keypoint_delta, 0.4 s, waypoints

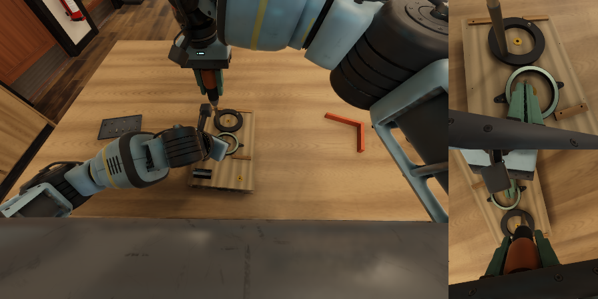R -33 280 357, 10 99 -1, -98 10 19, 36. L -12 422 284, 34 75 57, 86 0 -51, 2. Base. Camera 471, 0 86 52, 100 0 0

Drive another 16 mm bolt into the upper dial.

R500500490489501531508499487 L500513503490505498498505493 B500500500
